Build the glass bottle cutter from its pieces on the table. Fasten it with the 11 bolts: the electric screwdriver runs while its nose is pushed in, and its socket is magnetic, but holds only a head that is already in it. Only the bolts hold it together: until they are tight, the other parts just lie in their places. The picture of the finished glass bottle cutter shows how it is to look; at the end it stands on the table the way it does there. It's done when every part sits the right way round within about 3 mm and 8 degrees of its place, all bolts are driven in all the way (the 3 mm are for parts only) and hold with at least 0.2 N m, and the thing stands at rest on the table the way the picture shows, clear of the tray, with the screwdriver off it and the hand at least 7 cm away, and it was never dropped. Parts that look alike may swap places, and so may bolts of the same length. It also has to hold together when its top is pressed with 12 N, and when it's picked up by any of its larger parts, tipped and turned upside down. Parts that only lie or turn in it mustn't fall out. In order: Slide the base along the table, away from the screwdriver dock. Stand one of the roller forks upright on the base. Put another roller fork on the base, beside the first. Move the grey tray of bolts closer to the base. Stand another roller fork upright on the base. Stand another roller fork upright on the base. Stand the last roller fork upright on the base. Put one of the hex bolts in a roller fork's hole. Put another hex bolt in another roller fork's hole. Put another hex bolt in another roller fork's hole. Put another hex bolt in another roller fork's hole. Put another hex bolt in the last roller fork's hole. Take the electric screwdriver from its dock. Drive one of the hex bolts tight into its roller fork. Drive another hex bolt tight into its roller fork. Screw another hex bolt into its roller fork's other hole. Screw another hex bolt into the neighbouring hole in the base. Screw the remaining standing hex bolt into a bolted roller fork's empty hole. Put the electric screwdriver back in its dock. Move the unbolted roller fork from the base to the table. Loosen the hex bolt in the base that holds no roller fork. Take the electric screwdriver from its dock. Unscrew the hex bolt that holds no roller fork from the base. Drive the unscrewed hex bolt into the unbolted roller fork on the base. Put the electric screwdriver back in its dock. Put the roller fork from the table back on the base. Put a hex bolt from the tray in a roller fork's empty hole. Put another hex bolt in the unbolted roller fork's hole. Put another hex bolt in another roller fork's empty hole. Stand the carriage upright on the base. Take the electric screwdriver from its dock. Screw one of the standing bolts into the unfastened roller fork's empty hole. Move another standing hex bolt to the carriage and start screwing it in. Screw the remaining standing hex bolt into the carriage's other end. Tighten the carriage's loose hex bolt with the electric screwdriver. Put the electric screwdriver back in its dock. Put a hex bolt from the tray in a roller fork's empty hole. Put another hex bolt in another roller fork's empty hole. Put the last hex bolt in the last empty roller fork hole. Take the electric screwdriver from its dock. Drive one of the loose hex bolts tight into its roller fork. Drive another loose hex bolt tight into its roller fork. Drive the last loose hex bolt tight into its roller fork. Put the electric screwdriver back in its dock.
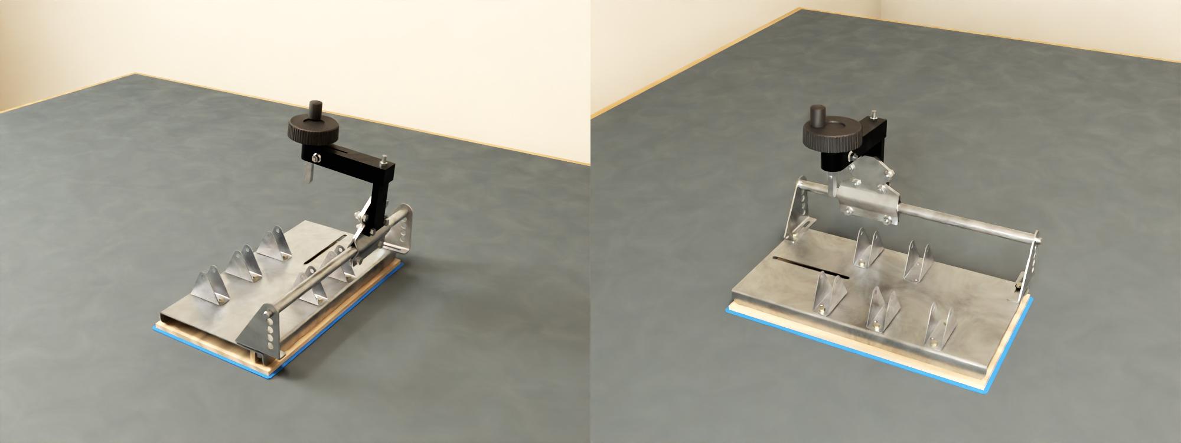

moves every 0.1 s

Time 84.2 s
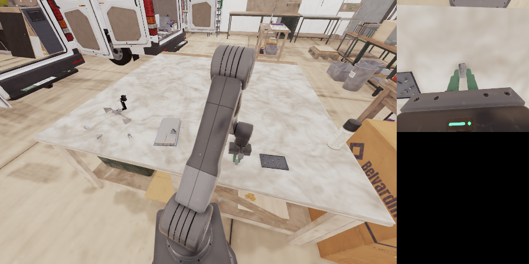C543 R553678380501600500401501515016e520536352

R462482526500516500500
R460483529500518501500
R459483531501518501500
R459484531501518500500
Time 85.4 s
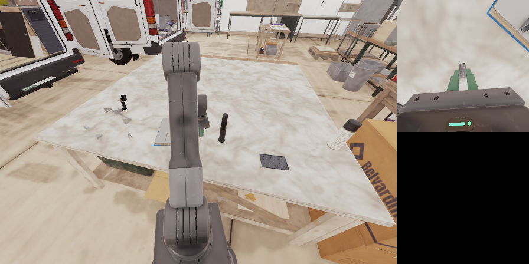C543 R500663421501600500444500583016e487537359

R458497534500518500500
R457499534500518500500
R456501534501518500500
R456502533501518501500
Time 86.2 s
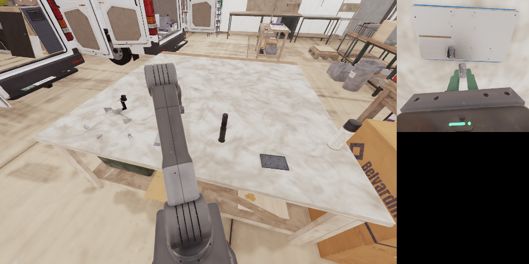C543 R466665448501600500492500600016e468556373

R477514516501510501500
R486516508501506501500
R494514503
R499510500
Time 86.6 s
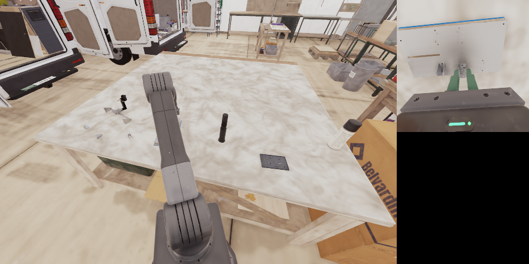C543 R458671454500600500505500600016e464564376

R501505499
R501502499
hold
hold
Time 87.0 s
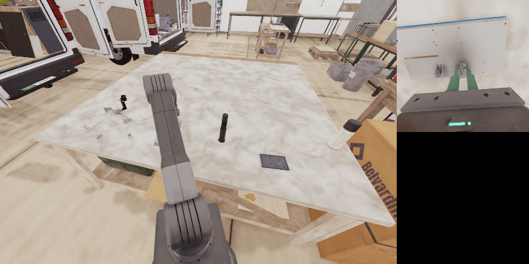C543 R458673455500600500505500600016e464564377

R501499499
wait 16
R500500499
R500501499
R501503498
R501505498
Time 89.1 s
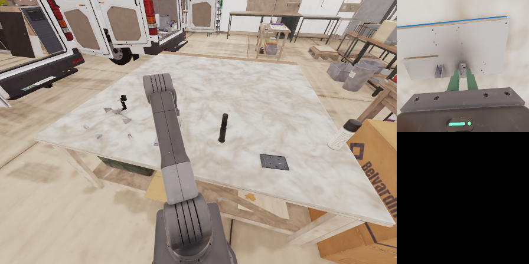C543 R458674455500600500505500600016e464565377

R501506498
R500505498
R500503498
R500502499
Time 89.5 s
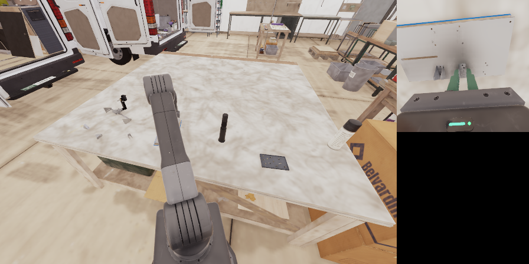C543 R458676454500600500505500600016e464566377

R500502499
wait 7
R500501499
R500499499
R500498499
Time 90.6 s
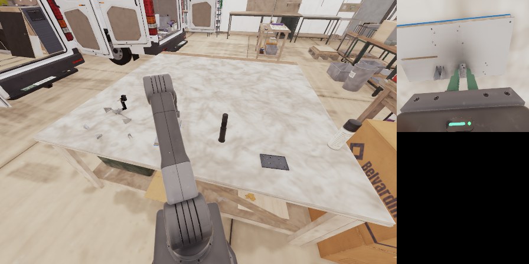C543 R458676454500600500505500600016e464566378

R500497499
hold
hold
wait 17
R500499500
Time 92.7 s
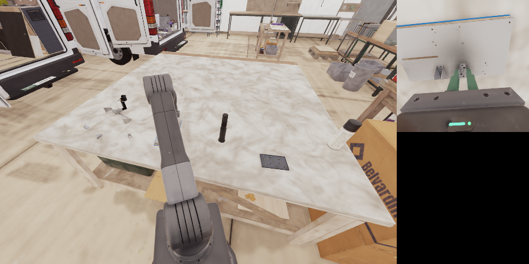C543 R458676454500600500505500600016e464565377

R500501500
R501502500
R501502500
hold
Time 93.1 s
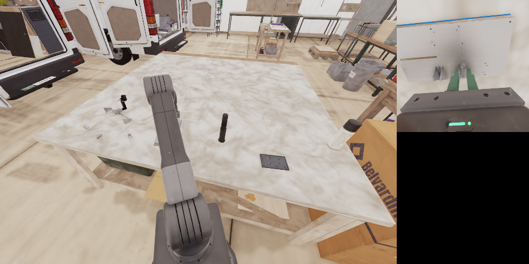C543 R458677454500600500505500600016e464566378

R500500499
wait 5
R500499499500500500515
R500499499500500500512
hold
hold
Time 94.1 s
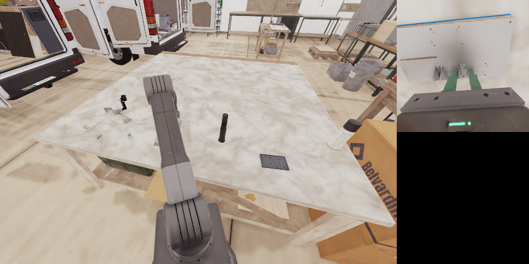C543 R458677454500600500505500600028e464566378

hold
hold
R501498499
R501494499
R500489499
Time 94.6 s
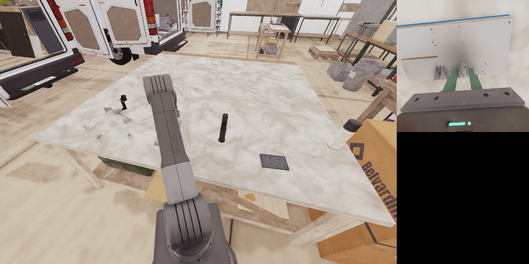C543 R458675454500600500505500600028e464565377

R500485499
R500485499
R500488499
R500492499
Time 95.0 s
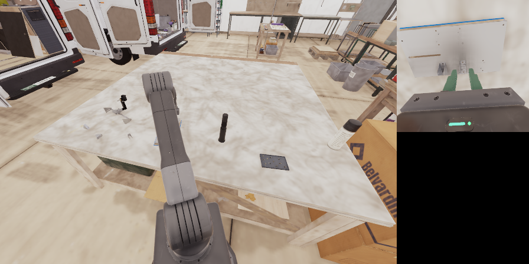C543 R457670454500600500505500600028e464563376

R500496499
hold
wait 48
R501498499
R503495498
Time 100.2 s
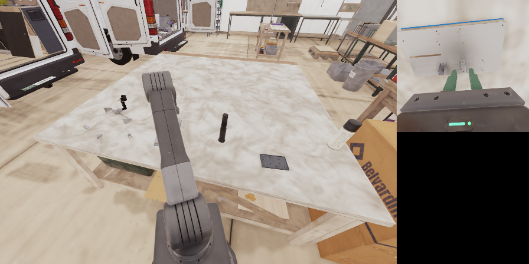C543 R457670454500600500505500600028e464562376

R506493494500501500540
R512490484500501500540
R518489474500500500540
R525490465500500500540
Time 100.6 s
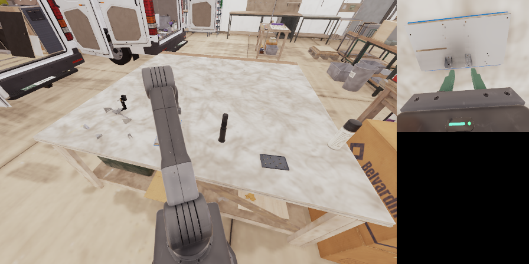C543 R462666448500600500505500600049e467555371

R529493460500501500540
R531494459500501500540
R531493458500501500540
R531492458500501500540
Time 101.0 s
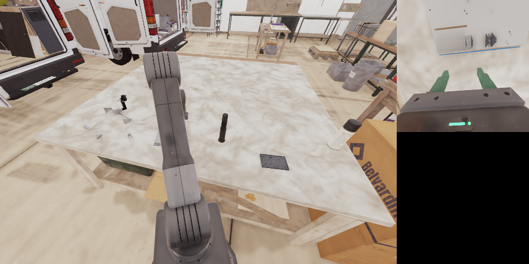C543 R474664431500600500506500600068e474542362

R532492457500501499540
R533493457499501499521
R534494459499501500500
R536495463
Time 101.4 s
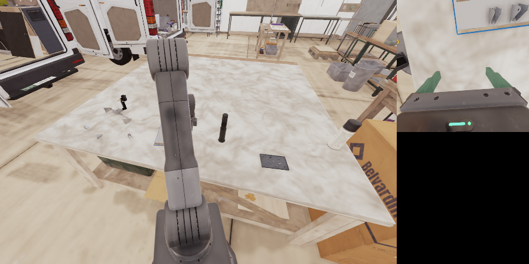C543 R488661413500600500508500600110e481532353

R539497468500501500500
R544498472
R548499475500501499500
R549500476499501499500
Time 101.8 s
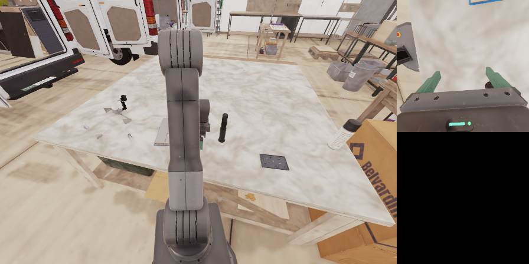C543 R507660401500600501509499600110e491528347

R549501477
R549501476500501500500
R549500475
R548500475500501499500
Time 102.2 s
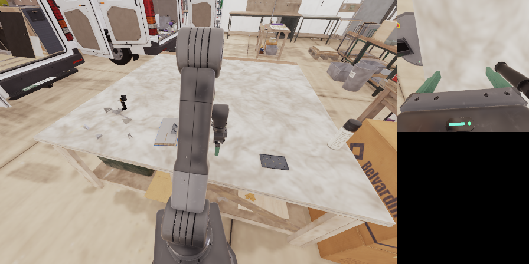C543 R527661391500600500510500599110e502526344

R548500476500501499500
R548501477
R549502480500501499500
R550504487
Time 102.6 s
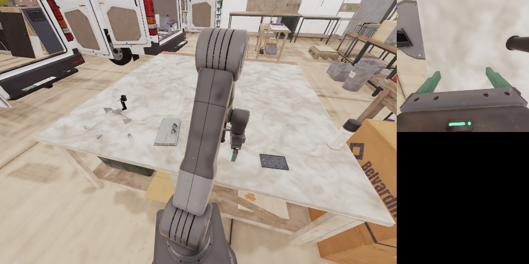C543 R548661381500600500512500599110e513527341

R551505495499501499500
R551506500499502500500
R551507502
R552507503
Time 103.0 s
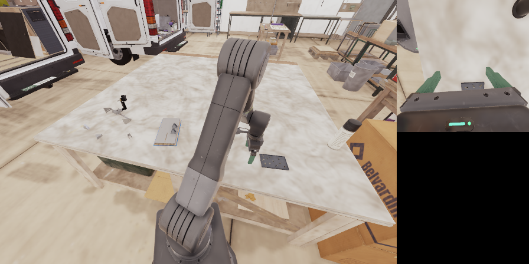C543 R567664380500600499513501599110e527533343

R552507503500501499500
R552508501
R552508500501501499500
R550508500
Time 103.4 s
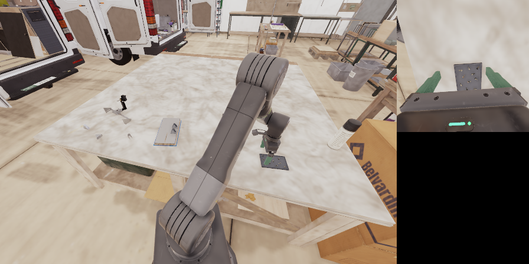C543 R590667381500600499514501599110e540541345

R545509499
R535511499500501499500
R524511500
R511509501
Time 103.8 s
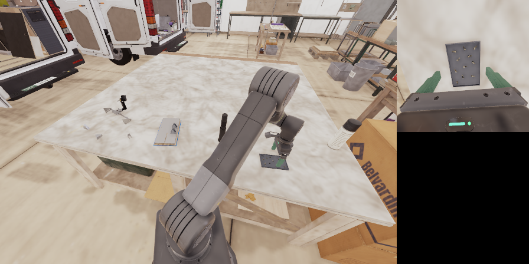C543 R609670381500600500515500599110e552548346

R503505501
R499502500
hold
R499499499
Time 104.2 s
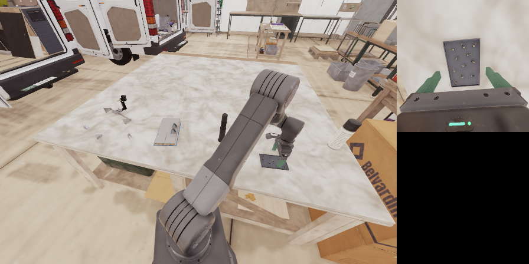C543 R611672381501600500515500599110e553550347

hold
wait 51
R499501500
R498504500
R498509500
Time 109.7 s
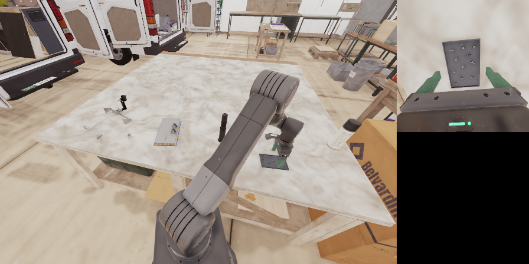C543 R610674382501600500515500599110e553550347

R499514501
R500516501
R499514500
R499511499
